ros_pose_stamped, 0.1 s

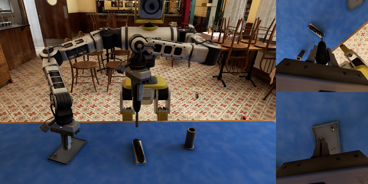R 449 -372 48, 12 -5 -99, -33 -95 1, 4. L 394 -72 263, 0 0 -100, -86 -50 0, 31. Base. Camera 1024 -98 588, -90 4 -44, 4 100 2
right_pose: {position: {x: 0.4488, y: -0.3722, z: 0.0478}, orientation: {x: 0.984, y: -0.164, z: 0.062, w: 0.014}}
right_gripper: {position: 0.0035}
left_pose: {position: {x: 0.3943, y: -0.0722, z: 0.2631}, orientation: {x: 0.867, y: -0.499, z: 0.001, w: 0.002}}
left_gripper: {position: 0.0313}
base: {forward: 0.0000, left: 0.0000, turn_left: 0.000}

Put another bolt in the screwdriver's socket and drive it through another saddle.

right_pose: {position: {x: 0.4391, y: -0.3434, z: 0.0565}, orientation: {x: 0.975, y: -0.137, z: 0.171, w: 0.026}}
right_gripper: {position: 0.0061}
left_pose: {position: {x: 0.3941, y: -0.0722, z: 0.2641}, orientation: {x: 0.867, y: -0.499, z: 0.001, w: 0.002}}
left_gripper: {position: 0.0000}
base: {forward: -0.0001, left: 0.0000, turn_left: 0.000}
